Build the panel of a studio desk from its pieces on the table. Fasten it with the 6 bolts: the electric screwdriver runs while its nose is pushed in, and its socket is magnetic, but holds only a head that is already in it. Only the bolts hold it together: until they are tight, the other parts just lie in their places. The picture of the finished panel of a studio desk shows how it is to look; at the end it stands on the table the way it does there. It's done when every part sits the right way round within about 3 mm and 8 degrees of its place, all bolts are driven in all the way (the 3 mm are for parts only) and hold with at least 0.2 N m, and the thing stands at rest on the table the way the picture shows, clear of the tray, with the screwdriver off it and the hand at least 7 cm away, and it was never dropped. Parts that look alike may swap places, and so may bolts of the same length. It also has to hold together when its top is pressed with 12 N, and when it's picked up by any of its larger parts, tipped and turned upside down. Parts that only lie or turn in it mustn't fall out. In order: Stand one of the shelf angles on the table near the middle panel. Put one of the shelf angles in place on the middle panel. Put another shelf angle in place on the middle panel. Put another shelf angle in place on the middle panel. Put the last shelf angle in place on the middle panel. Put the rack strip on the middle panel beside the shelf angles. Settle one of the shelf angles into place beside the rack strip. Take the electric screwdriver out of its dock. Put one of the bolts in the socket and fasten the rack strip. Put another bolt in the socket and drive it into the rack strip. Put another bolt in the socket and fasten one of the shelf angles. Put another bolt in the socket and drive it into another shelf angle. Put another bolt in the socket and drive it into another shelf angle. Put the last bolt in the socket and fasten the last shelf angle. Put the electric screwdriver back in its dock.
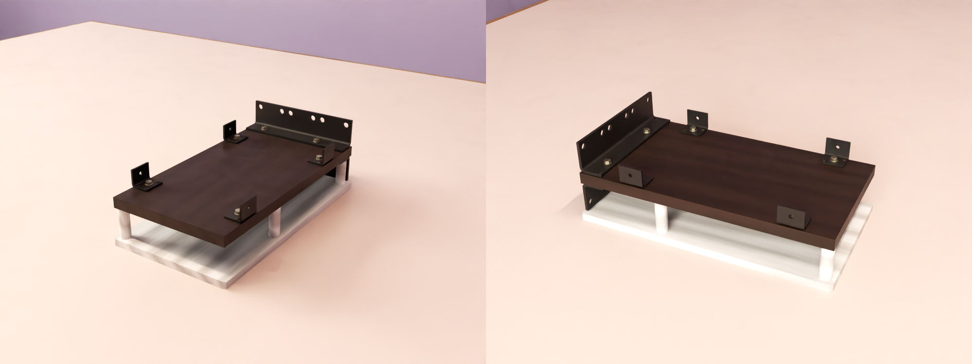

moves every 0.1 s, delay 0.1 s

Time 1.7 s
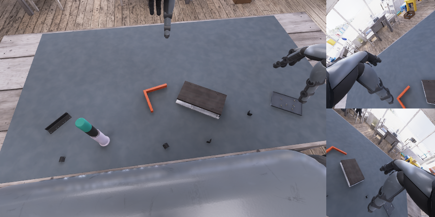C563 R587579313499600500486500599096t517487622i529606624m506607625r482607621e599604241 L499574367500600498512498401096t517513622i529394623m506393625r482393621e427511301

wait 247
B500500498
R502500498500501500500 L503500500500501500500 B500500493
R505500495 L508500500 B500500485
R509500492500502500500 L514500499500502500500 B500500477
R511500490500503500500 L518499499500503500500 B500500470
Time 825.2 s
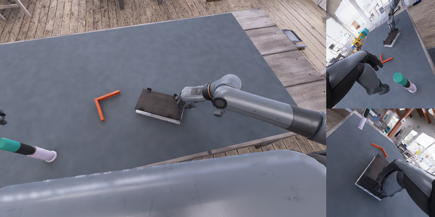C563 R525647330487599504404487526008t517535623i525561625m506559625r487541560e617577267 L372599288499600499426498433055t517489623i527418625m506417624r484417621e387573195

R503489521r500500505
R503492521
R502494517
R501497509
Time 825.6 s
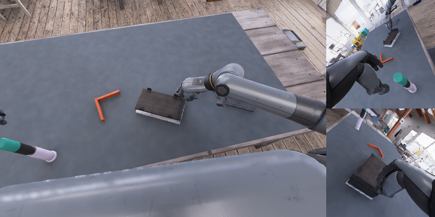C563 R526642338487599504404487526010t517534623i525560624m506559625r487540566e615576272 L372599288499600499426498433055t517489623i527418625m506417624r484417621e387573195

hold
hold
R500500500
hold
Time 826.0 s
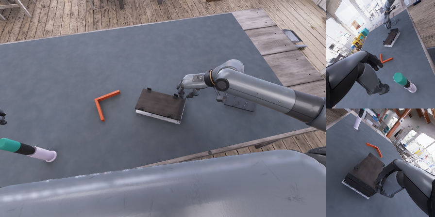C563 R526642340487599504404487526010t517534623i525560624m506559625r487540566e615576272 L372599288499600499426498433055t517489623i527418625m506417624r484417621e387573195

hold
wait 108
R500499500500502500500
R499493502499510499500
R498486503499519498500
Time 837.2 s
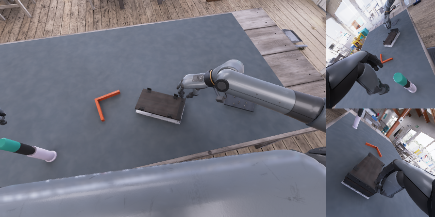C563 R526640340488599504406488532010t517534623i525560624m506559625r487540566e615577271 L372599288499600499426498433055t517489623i527418625m506417624r484417621e387573195

R497482503499525498500
R497481504499528499500
R497483505499529499500
R498487505499529498500
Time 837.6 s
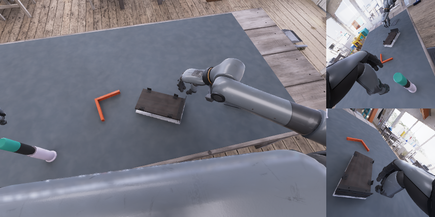C563 R524633342492600505426490566010t517534623i525560624m506559625r487540566e613585265 L372599288499600499426498433055t517489623i527418625m506417624r484417621e387573195

R498492505499529498500
R498495505499528498500
R499499505498528498500
R499504505498529499500
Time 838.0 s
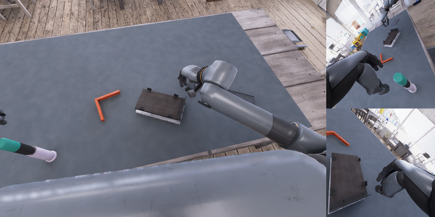C563 R523630344496600505460494592010t517534623i525560624m506559625r487540566e603597263 L372599288499600499426498433055t517489623i527418625m506417624r484417621e387573195

R498508504498529499500
R498511504498528499500
R497514505497528499500e470518507
R497517505497527499500
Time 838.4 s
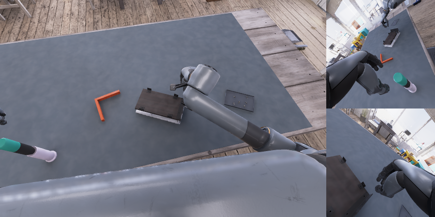C563 R523634346498600503497497600010t517534623i525560624m506559625r487540566e594605263 L372599288499600499426498433055t517489623i527418625m506417624r484417621e387573195

R498518504498521499500
R499517502499514500500
R500510501500507500500
hold
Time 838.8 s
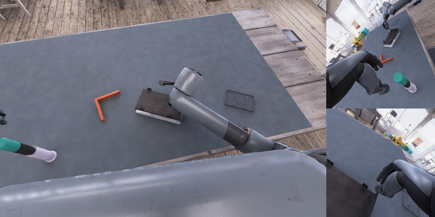C563 R522641348499600501526499597010t517534623i525560624m506559625r487540566e583611265 L372599288499600499426498433055t517489623i527418625m506417624r484417621e387573195

hold
hold
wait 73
R494505500500503500500
R484511501499508500500
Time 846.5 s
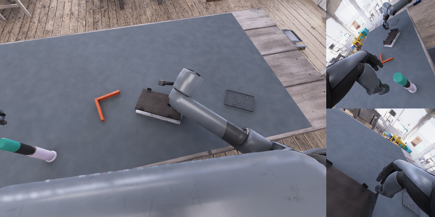C563 R522641348499600501526499597010t517534623i525560624m506559625r487540566e583611265 L372599288499600499426498433055t517489623i527418625m506417624r484417621e387573195

R481514501500509500500
R484515501500507500500
R491511500500505500500
R497504500
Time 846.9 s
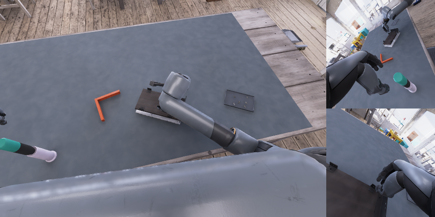C563 R515647348499600500537500593010t517534623i525560624m506559625r487540566e574613267 L372599288499600499426498433055t517489623i527418625m506417624r484417621e387573195

hold
R500500500
hold
hold
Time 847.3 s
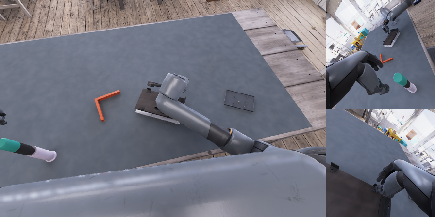C563 R514648349499600501538500592010t517534623i525560624m506559625r487540566e573613267 L372599288499600499426498433055t517489623i527418625m506417624r484417621e387573195

R500502500
R501504500
R501505500
R500504500
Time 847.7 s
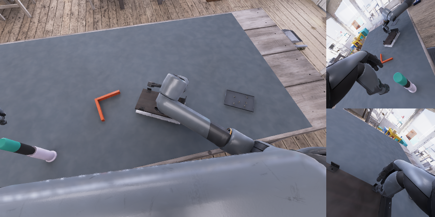C563 R514649349499600501538500592010t517534623i525560624m506559625r487540566e573613266 L372599288499600499426498433055t517489623i527418625m506417624r484417621e387573195

R500504500
R500505500
R500505500
R500504500
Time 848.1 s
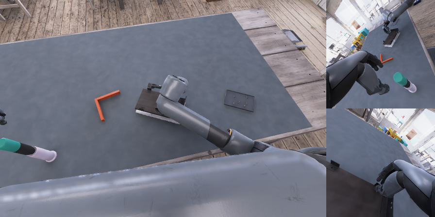C563 R514651349499600501538500592010t517534623i525560624m506559625r487540566e573614266 L372599288499600499426498433055t517489623i527418625m506417624r484417621e387573195

R500503500
R500502500
R501502500
R501502500
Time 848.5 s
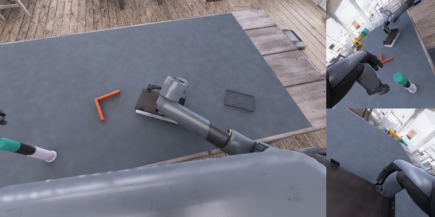C563 R514652349499600501538500592010t517534623i525560624m506559625r487540566e573614266 L372599288499600499426498433055t517489623i527418625m506417624r484417621e387573195

R501502500
R500502500
R500503500
R500500500t500500501
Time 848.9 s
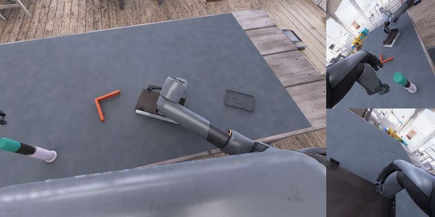C563 R514653349499600501538500592010t516534623i525560624m506559625r487540566e573614266 L372599288499600499426498433055t517489623i527418625m506417624r484417621e387573195

hold
hold
hold
Rt501500500
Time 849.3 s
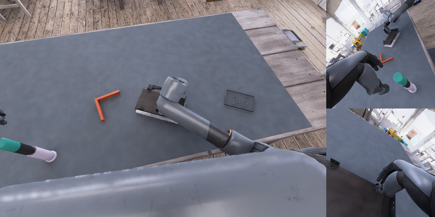C563 R514653349499600501538500592010t516534624i525560624m506559625r487540566e573614266 L372599288499600499426498433055t517489623i527418625m506417624r484417621e387573195

hold
Rt501504499i500499500m500498500
Rt500506500i500497501m500495500
hold
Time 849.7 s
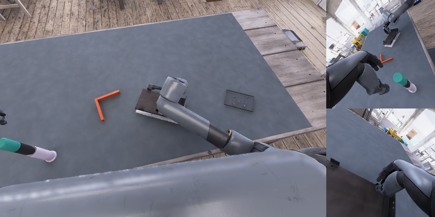C563 R514653349499600501538500592007t517535624i525560625m506558625r487540566e573614266 L372599288499600499426498433055t517489623i527418625m506417624r484417621e387573195

Rt500500499i500495500m500495500
Rt500499499i499493499m500495500
Rt501505498i500498499m500499499
Rt501512497i500497498m500498498r500500499
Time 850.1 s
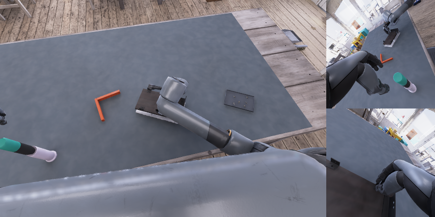C563 R514653349499600501538500592001t517535624i524553624m506553625r487540566e573614266 L372599288499600499426498433055t517489623i527418625m506417624r484417621e387573195

Rt502518495i500496498m500496497r500500497
Rt502518495i500495498m500494497
Rt502516495m500493496r500500497
R501499501i500494498r500500497
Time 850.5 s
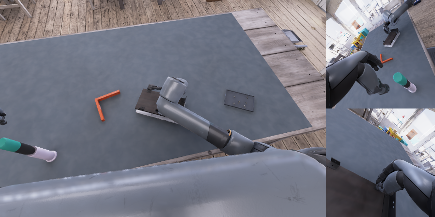C563 R514653349499600500538500592000t517540624i524553624m506554624r487540563e573614266 L372599288499600499426499433055t517489623i527418625m506417624r484417621e387573195

R501495501
R501490501500498500500r500500497
R500487500500493500500
R500489499501491500500r500501497
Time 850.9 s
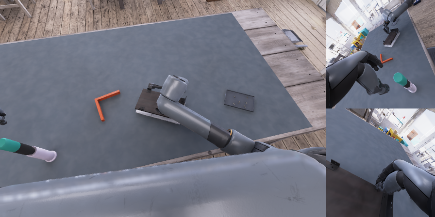C563 R514649348499600500534500594000t517540624i524554624m506553624r487540560e574613266 L372599288499600499426498433055t517489623i527418625m506417624r484417621e387573195

R500495499501492500500
R500501500500495500500r500501498
Rr500501498
R500501500500499500500
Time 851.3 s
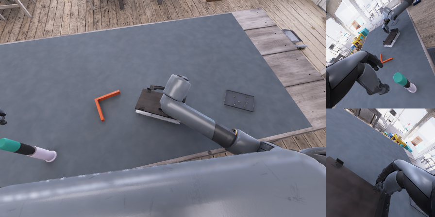C563 R514648348499600501526499597000t517540624i524554624m506553624r487542557e577613266 L372599288499600499426498433055t517489623i527418625m506417624r484417621e387573195

Rr500501499
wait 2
Rm500494497
hold
Ri499493497
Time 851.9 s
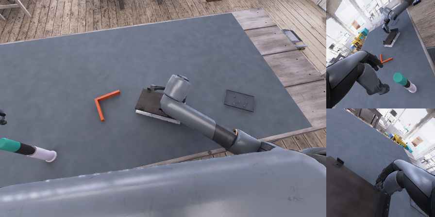C563 R514648348499600501525499597000t517540623i524554624m506553624r486543556e577612266 L372599288499600499426498433055t517489623i527418625m506417624r484417621e387573195

hold
hold
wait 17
Rm500494498
hold
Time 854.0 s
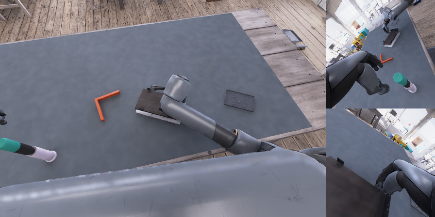C563 R514648348499600501526499597000t517540623i524554624m506553624r486543556e577612266 L372599288499600499426498433055t517489623i527418625m506417624r484417621e387573195

Rt501514495
Rm500494497
hold
hold
hold
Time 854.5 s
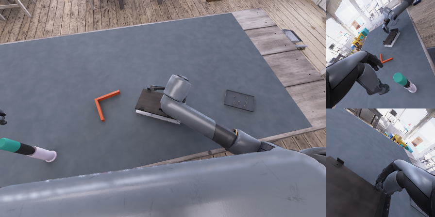C563 R514648348499600501526499597000t516540623i524554624m506553625r486543556e577612266 L372599288499600499426498433055t517489623i527418625m506417624r484417621e387573195

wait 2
R500504500
R500510500499500501500i499492497
R500510499
R500505500499499501500
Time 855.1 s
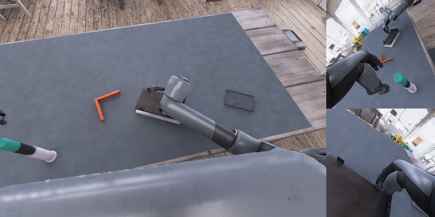C563 R514651348498600500526500597000t516540623i524553624m506553625r486543556e577613265 L372599288499600499426498433055t517489623i527418625m506417624r484417621e387573195

R500501500
R500499500500500500500
hold
R500500500
R500501500
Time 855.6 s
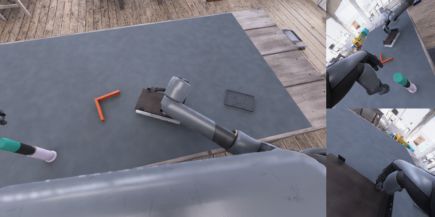C563 R514652348498600500525501597000t516540624i524553624m506553625r486543556e577613265 L372599288499600499426498433055t517489623i527418625m506417624r484417621e387573195

R500502500
R500502500
R500502500t502515495
R500502500
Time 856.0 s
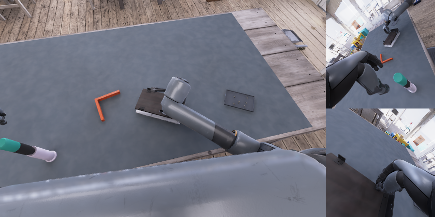C563 R514652348498600500525501597000t516540624i524553624m506553625r486543556e577613265 L372599288499600499426498433055t517489623i527418625m506417624r484417621e387573195

R500503500
R500503500
R500500500
hold
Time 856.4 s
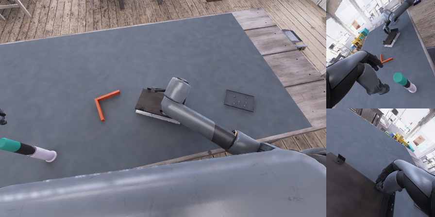C563 R514653348498600500525501597000t516540624i524554624m506554625r486543556e577613265 L372599288499600499426498433055t517489623i527418625m506417624r484417621e387573195

hold
hold
hold
hold
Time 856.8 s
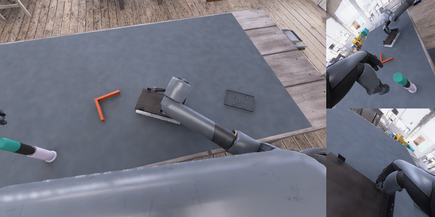C563 R514653348498600500525501597000t516540624i524554624m506554625r486543556e577613265 L372599288499600499426498433055t517489623i527418625m506417624r484417621e387573195

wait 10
Ri499492496
hold
hold
hold
